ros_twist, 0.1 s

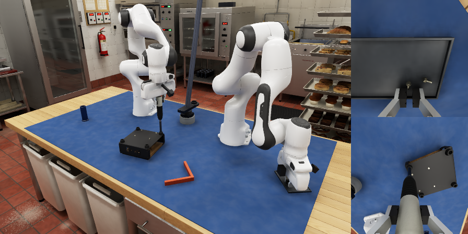R 338 62 263, 0 -1 -100, 98 -17 0, 30. L 291 729 19, 0 0 -100, 78 63 0, 8. Camera 1257 891 717, -72 -57 -40, -61 79 -3

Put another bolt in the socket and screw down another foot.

right_twist: {linear: {x: 0.000, y: -0.001, z: 0.000}, angular: {x: 0.00, y: 0.00, z: 0.00}}
right_gripper: {position: 0.000}
left_twist: {linear: {x: 0.000, y: 0.007, z: -0.009}, angular: {x: 0.00, y: 0.00, z: 0.00}}
left_gripper: {position: 0.009}
